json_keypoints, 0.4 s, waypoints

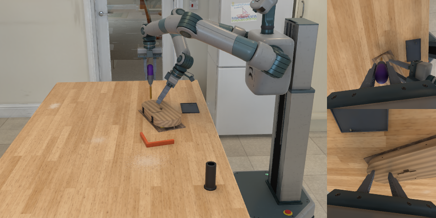R 600 -61 837, 52 -9 -85, 17 99 0, 50. L 648 -113 948, 0 1 -100, -100 0 0, 34. Base. Camera 646 1947 1562, -3 -93 -36, -100 4 -1
{"right": {"points": [536.8, -50.2, 938.9, 593.7, -95.3, 837.1, 605.6, -26.3, 837.3]}, "left": {"points": [648.8, -114.5, 1068.0, 621.1, -113.5, 948.1, 675.5, -113.5, 947.9]}, "base": [0.0, 0.0, 0.000]}

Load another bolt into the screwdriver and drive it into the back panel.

{"right": {"points": [536.8, -50.0, 938.9, 593.6, -95.1, 837.1, 605.5, -26.2, 837.3]}, "left": {"points": [648.3, -108.0, 1072.5, 625.5, -106.7, 952.6, 669.9, -106.6, 952.4]}, "base": [-0.2, -0.1, 0.000]}
